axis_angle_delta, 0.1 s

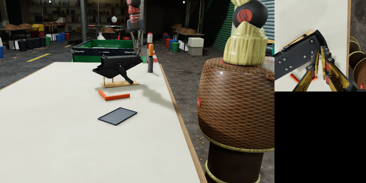R 498 -403 207, -9 3 -100, -99 6 9, 6. Base. Camera 461 969 400, 2 -95 -31, -100 -3 1

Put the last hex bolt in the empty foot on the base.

position: 0.0 0.0 -0.2; gripper: 0.0
base: 0.0 0.0 0.0
